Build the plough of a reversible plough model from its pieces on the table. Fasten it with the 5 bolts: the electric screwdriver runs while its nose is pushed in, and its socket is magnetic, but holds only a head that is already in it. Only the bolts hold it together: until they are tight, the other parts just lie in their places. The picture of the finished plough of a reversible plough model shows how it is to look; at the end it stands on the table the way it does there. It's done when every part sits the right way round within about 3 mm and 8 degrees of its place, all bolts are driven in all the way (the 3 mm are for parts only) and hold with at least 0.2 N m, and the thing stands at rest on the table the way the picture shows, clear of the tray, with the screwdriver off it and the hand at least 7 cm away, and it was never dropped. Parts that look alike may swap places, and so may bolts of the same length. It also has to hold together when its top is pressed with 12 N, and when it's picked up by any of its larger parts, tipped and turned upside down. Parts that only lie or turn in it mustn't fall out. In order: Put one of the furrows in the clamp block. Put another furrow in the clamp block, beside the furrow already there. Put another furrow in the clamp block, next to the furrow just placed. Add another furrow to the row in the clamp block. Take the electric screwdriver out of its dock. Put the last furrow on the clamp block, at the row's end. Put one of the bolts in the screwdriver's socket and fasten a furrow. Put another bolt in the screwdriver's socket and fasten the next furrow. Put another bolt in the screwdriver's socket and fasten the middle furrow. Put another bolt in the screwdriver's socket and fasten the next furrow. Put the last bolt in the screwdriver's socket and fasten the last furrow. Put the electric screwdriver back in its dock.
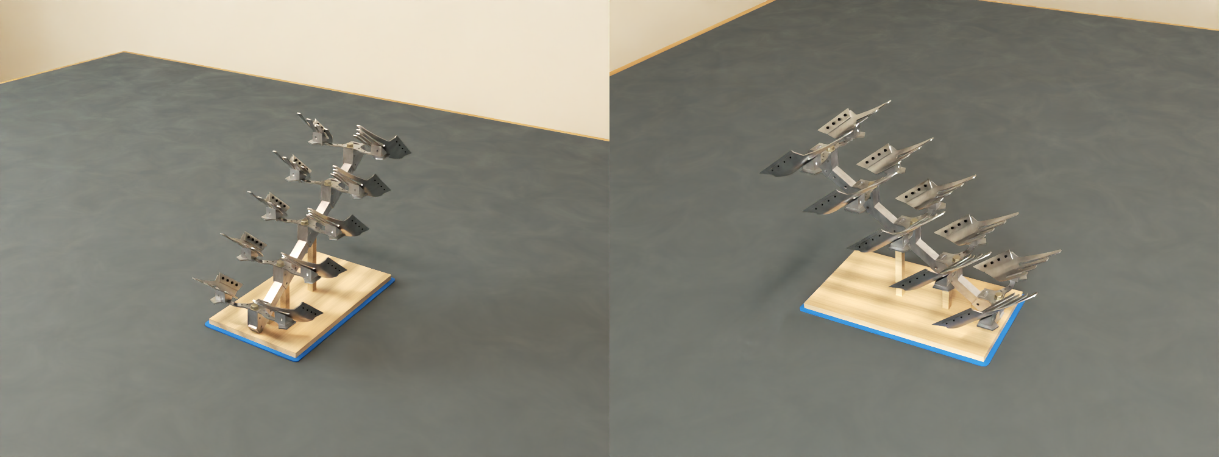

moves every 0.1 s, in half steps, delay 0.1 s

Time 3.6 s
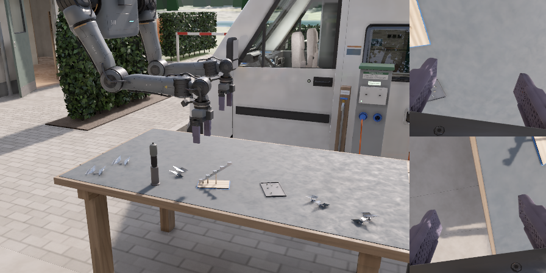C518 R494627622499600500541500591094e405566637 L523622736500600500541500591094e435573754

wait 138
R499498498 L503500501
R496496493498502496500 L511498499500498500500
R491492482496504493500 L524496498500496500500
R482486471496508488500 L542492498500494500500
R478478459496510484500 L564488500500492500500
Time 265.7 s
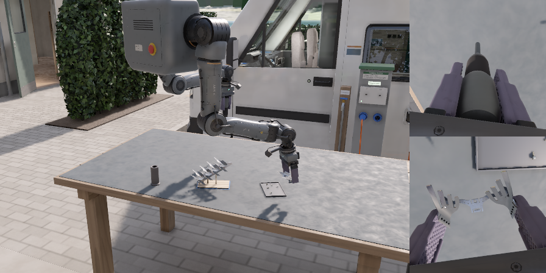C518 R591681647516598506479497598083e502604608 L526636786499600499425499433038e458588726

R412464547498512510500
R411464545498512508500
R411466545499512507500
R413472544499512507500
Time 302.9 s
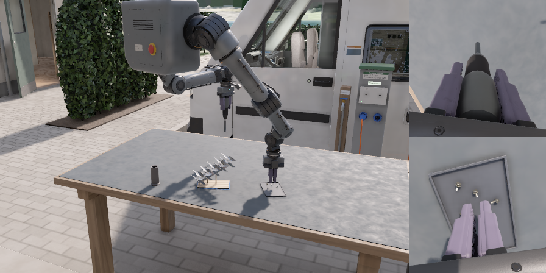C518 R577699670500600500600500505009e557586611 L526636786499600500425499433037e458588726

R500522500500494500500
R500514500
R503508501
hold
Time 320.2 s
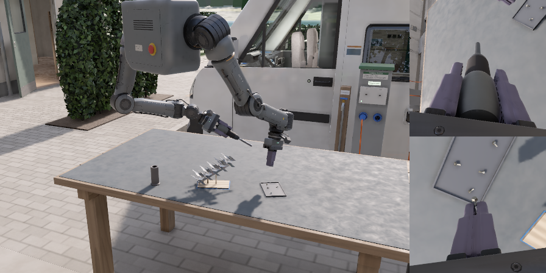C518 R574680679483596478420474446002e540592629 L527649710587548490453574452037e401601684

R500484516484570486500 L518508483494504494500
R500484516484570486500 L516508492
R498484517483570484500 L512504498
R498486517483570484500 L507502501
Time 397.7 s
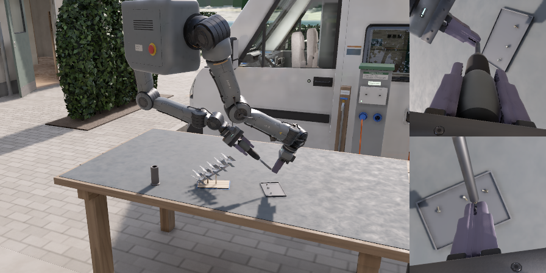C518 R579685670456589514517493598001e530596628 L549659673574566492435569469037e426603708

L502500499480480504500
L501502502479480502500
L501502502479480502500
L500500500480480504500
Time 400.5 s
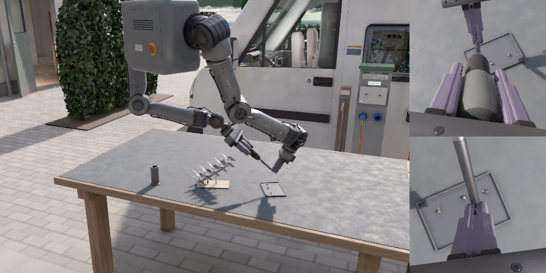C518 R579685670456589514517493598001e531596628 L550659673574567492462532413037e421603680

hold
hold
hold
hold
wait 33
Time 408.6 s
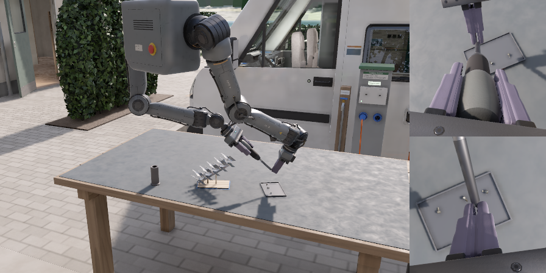C518 R579685670456589514518493598011e531596628 L550659674574567493462532413037e421603680

hold
L499498498
R504502500 L496494500
R510506497 L489488501
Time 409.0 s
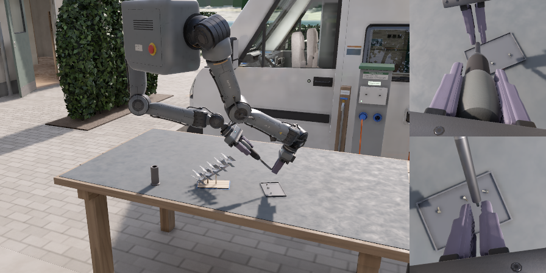C518 R579685670456589514517493598011e531596628 L550659674574567493462532413037e421603680

R512510498501498497500 L483486502501500502500
R510512497500496496500 L478484501503500505500
R504510498501492493500 L476482502506500508500
R497508499503488489500 L477482503509500513500
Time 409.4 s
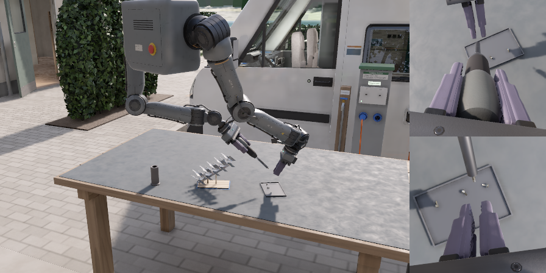C518 R581687670459590513514492599011e534595627 L545655674571570495461533414037e417603679

R492512498503484485500 L472480506514502518500
R492516498503480480500 L464474508518504522500
R491516496502476478500 L457470509519506524500
R491516496501474477500 L459466508520510525500
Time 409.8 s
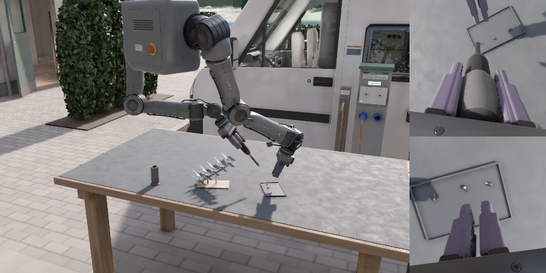C518 R579690669470595510497489599011e528599622 L538650676559581502453536420037e417604683

R490516498499474478500 L458464507520516525500e534506577
R490516498499474478500 L460460506518518525500
R490514498498474479500 L463460506517520523500
R490514498498474479500 L464460505514524522500
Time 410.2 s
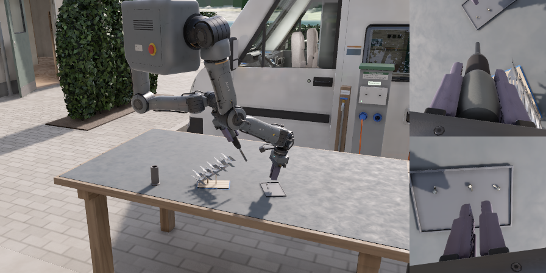C518 R577694668485599504476493597011e523602614 L529642676544590508436537432037e426604703

R494514501497476481500 L462462509511526521500
R493514499497478486500 L458462511511526521500
R496516500498484488500 L454464511511526521500
R499520498497488490500 L454468511509528520500
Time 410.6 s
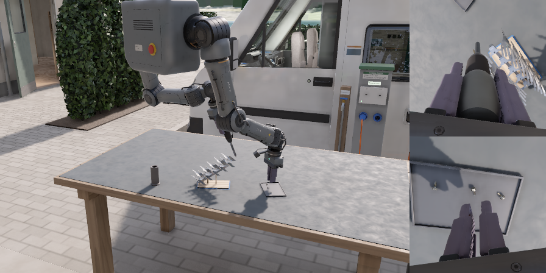C518 R576697668497600500460499591011e523602608 L519633678530595508419530450037e435598722

R497522499 L455476508506530520500
R499522498499496498500 L455486508505532518500
R499518498 L456500507504532516500
R500512500 L455514506502532517500
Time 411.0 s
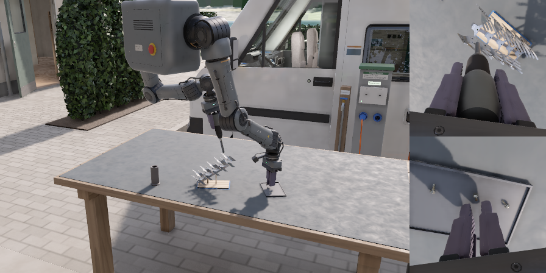C518 R575702668499600499456501590011e525602609 L510630679520598506407521469037e433597725

L459526504501532515500
L464536505500532513500
L472542503500530513500
L479544500499530514500
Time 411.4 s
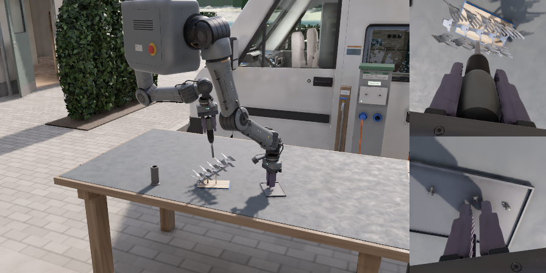C518 R575703668499600499456501590011e526601609 L501639680508600503400508495037e422600720

L483542498498528513500
L484538500498524508500
L491536500500516504500
L497536499500510504500
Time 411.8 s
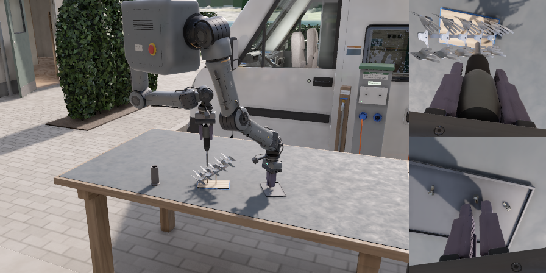C518 R575703668499600499456501590011e526601609 L498647680502600501401502512037e418602713

R502500499 L500532500499506503500
L498526501
L498518501
L500510500
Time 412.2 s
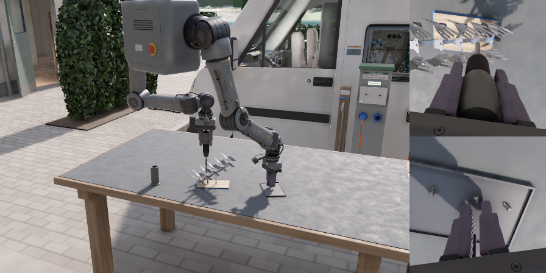C518 R575703668499600499456501590011e526601609 L497655680500600500401500516037e415603706

hold
L500500500
hold
hold
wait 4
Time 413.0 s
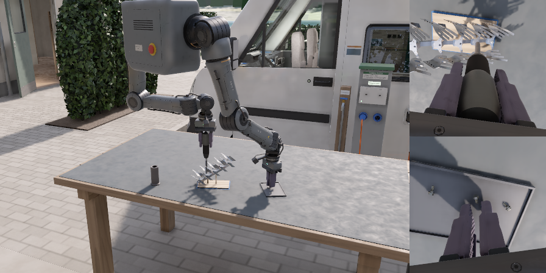C518 R575703668499600499456501590011e526601609 L498655680500600500401500516037e415603706

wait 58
L501500502
L501504502
L501504502
L500504500
hold
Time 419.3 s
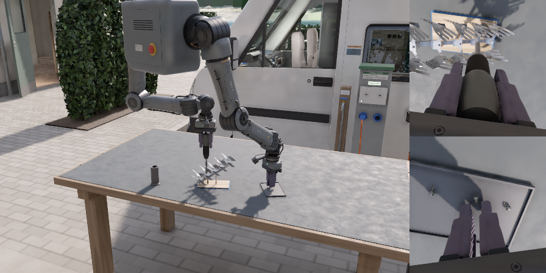C518 R575703668499600499456501590011e526601609 L498657680500600500401500516037e415603705

hold
L500500504
L498500505
L498498501
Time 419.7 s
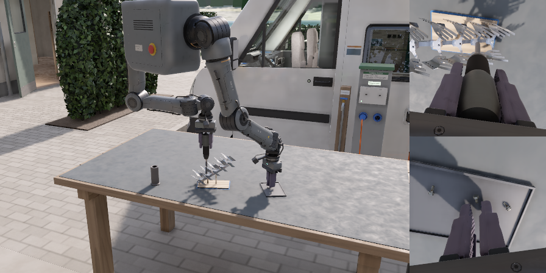C518 R575703668499600499456501590011e526601609 L497657681500600500401500516037e414603704

L498498496
L500498496
L501498493
L501498497
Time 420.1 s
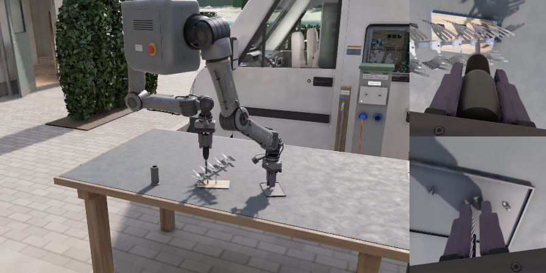C518 R575703668499600499456501590011e526601609 L497657680500600501401500516037e415603705

L500498504
L502498508
L501498506
L502498504
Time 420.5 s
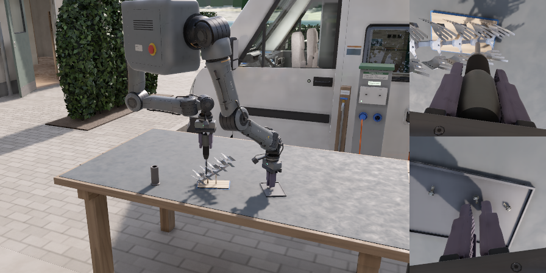C518 R575703668499600499456501590011e526601609 L498657681500600500401500516037e414603704

L501500497
L501500493
L499498494
L500496500
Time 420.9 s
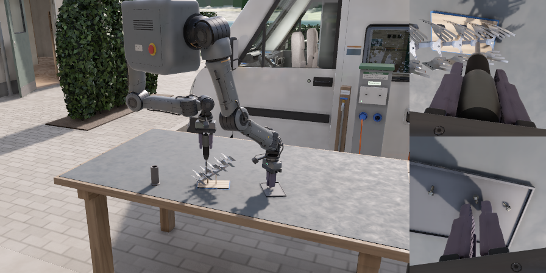C518 R575703668499600499456501590011e526601609 L498657680500600501401500516037e415603705

L500498504
L502498508
L502498508
L501498502
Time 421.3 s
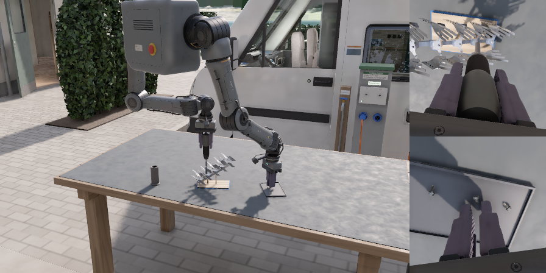C518 R575703668499600499456501590011e526601609 L498657681500600499401500516037e414603704

L500498496
L500498491
L500498491
L500498500
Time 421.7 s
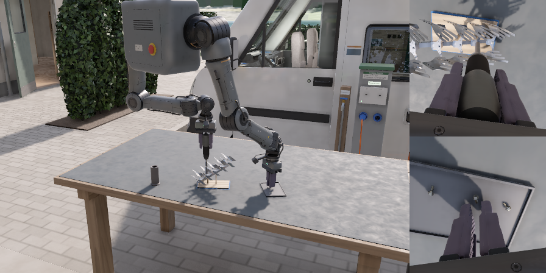C518 R575703668499600499456501590011e526601609 L498657680500600501401500516037e415603706

L501498506
L499498503
L498500501
hold
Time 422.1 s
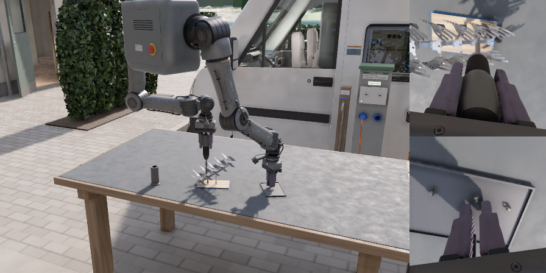C518 R575703668499600499456501590011e526601609 L497657680500600500401500516037e414603705

L500500500
hold
hold
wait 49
R501502502502502499500 L501502502
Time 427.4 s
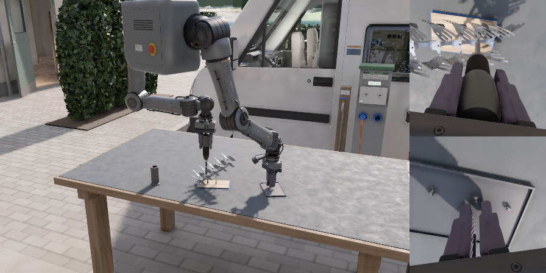C518 R575703668499600499456501590011e526601609 L497657680500600500401500516037e414603704

R501506502502506499500 L503504501
R501508502500506500500 L502506499
R501508502 L500508500
R500506500 L501510502
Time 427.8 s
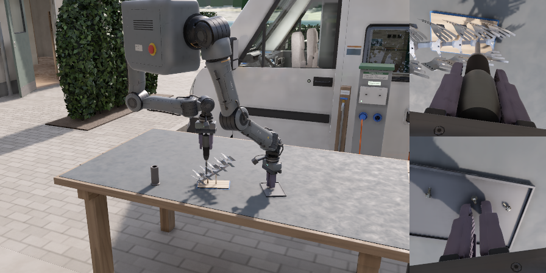C518 R576704668500600500459500591011e526601610 L498658680500600500401500516037e415603703

R499506498 L500510500
R502506499 L500508500
L498508501
R499502498
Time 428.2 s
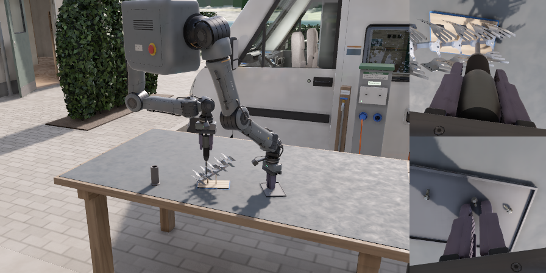C518 R575705668500600500459500591011e527601611 L498659680499600500401499516037e415603703

R499504498500500500489
L500508500
hold
hold
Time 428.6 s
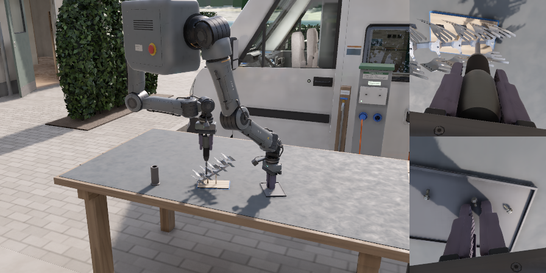C518 R575705668500600500459500591011e527601611 L498659680499600500401499516037e415604703

hold
hold
hold
hold
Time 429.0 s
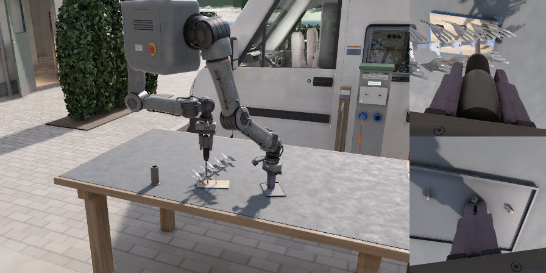C518 R576705668500600499459500591002e527601611 L498659680499600500401499516037e415604703

hold
L498508501
hold
hold
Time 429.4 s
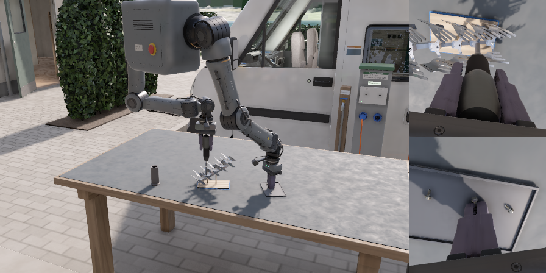C518 R576705668500600499459500591002e526601611 L498659680500600500401500516037e414604703

hold
hold
L498508501
hold
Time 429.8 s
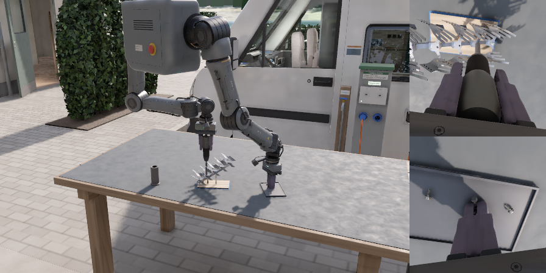C518 R576705668500600499459500591002e526601611 L498659680500600500401500516037e414604702

hold
hold
hold
hold
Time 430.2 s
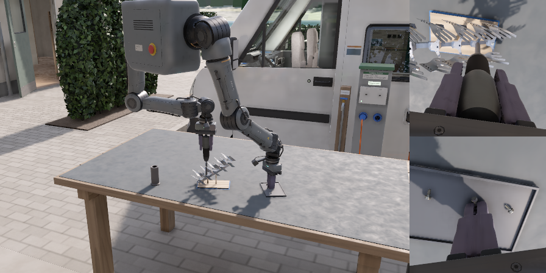C518 R576705668500600499459500591002e526601611 L498659680500600500401500515037e414604702

hold
hold
hold
hold
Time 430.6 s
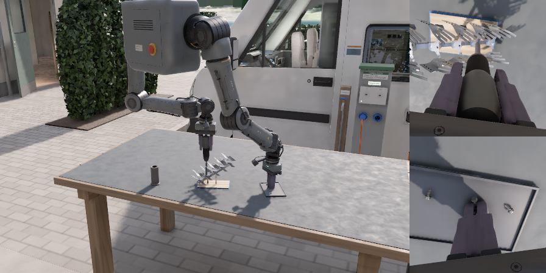C518 R576705668500600499459500591002e526601611 L498659680500600500401500516037e414604702

hold
hold
hold
hold
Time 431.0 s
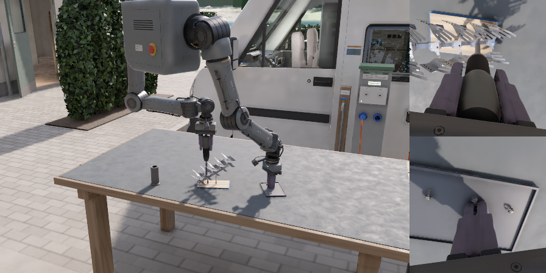C518 R576705668500600499459500591002e526601611 L498659680500600500401500516037e414604702

hold
hold
hold
hold
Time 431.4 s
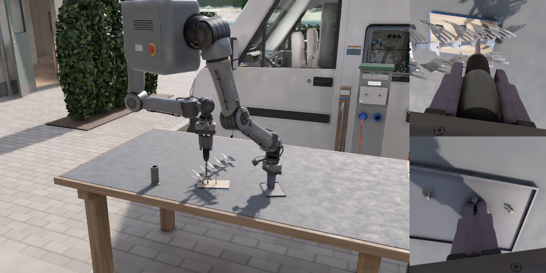C518 R576705668500600499459500591002e526601611 L498659680500600500401500516037e414604702

hold
hold
hold
hold
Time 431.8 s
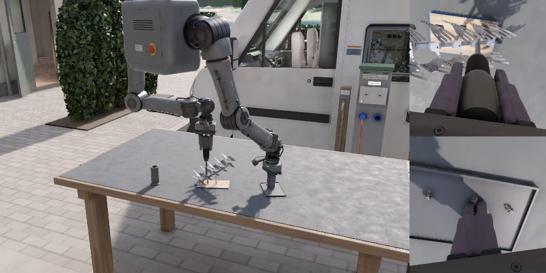C518 R576705668500600499459500591002e526601611 L498659680500600500401500516037e414604702

hold
hold
hold
hold
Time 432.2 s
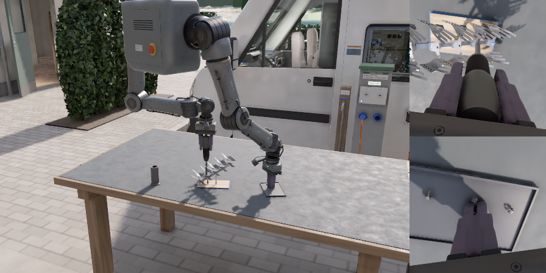C518 R576705668500600499459500591002e526601611 L498659680500600500401500516037e414604702

hold
hold
hold
hold
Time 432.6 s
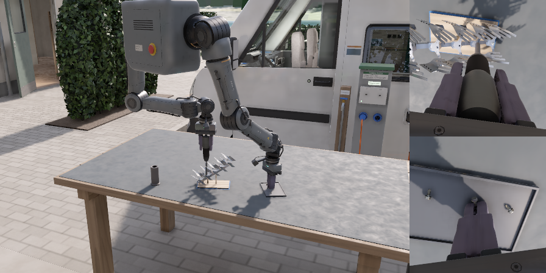C518 R576705668500600500459500591002e526601611 L498659680500600500401500516037e414604702

hold
hold
hold
hold
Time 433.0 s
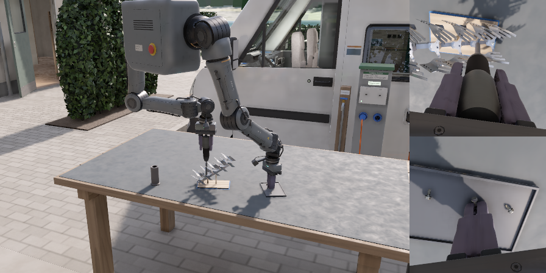C518 R576705668500600500459500591002e526601611 L498659680500600500401500516037e414604702

hold
hold
hold
hold
